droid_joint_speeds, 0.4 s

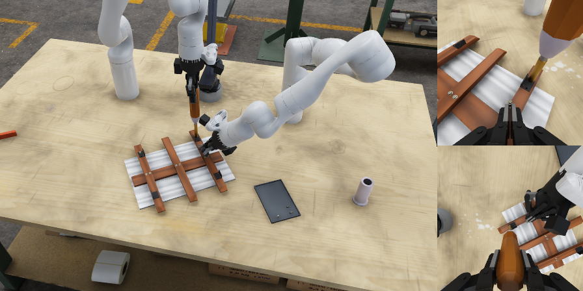R joints 78 19 26 102 -9 61 49, 275 15 222, 1 1 -100, 99 12 1, 30. L joints -23 61 -55 119 12 24 85, 342 65 53, -28 -60 -75, -92 38 4, 2. Camera 1254 307 1014, -69 -15 -71, -21 98 0

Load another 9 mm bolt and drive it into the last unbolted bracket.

[0.00, 0.00, 0.00, 0.00, 0.00, 0.00, 0.00, 1.00, 0.00, 0.00, 0.00, 0.00, 0.00, 0.00, 0.00, 1.00]
